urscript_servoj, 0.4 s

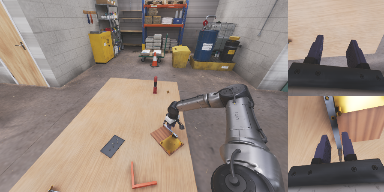R joints 50 99 -88 94 94 -51 23, 270 -669 83, 1 0 -100, 49 87 0, 26. L joints 90 56 -87 119 92 -93 63, 449 251 285, 0 0 -100, 0 100 0, 50. Torso joints 339. Base. Head -64 35. Camera 199 -79 746, 36 -73 -57, -90 -45 0
servoj([0.8662, 1.7321, -1.5423, 1.6437, 1.6479, -0.8931, 0.3939]) # right
rq_move(185) # right
servoj([1.5773, 0.9769, -1.5149, 2.0829, 1.6020, -1.6232, 1.1072]) # left
rq_move(119) # left
set_torso([0.339])
set_base([0.000, 0.000, 0.0000])
set_head([-1.1092, 0.6106])

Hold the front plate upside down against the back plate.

servoj([0.9199, 1.8721, -1.5485, 1.8163, 1.6210, -0.9378, 0.4377]) # right
rq_move(136) # right
servoj([1.5796, 0.9762, -1.5136, 2.0818, 1.6041, -1.6254, 1.1069]) # left
set_torso([0.338])
set_base([0.000, 0.000, -0.0003])
set_head([-1.1082, 0.6106])
